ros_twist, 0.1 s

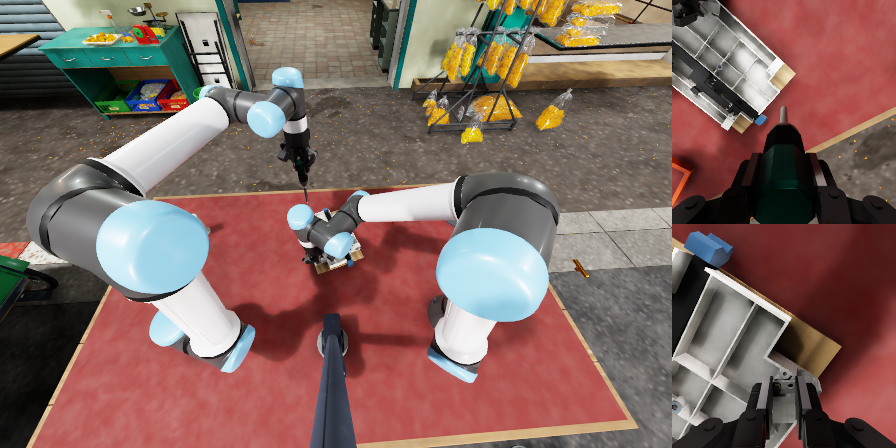R 299 36 62, 3 -13 -99, -76 64 -11, 17. L 537 79 306, -3 1 -100, 49 87 -1, 33. Camera -89 -5 852, 56 -4 -83, -6 -100 0

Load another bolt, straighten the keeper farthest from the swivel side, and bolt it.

right_twist: {linear: {x: -0.003, y: -0.004, z: 0.000}, angular: {x: 0.27, y: 0.03, z: 0.00}}
right_gripper: {position: 0.000}
left_twist: {linear: {x: 0.000, y: 0.000, z: 0.000}, angular: {x: 0.00, y: 0.00, z: 0.00}}
left_gripper: {position: 0.000}
